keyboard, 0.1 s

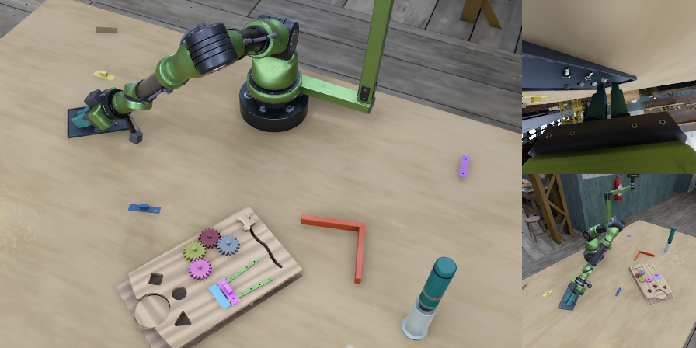R -430 970 956, -76 59 27, -34 -1 -94, 12. Camera 993, 0 78 63, 100 0 0

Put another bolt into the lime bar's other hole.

> x12
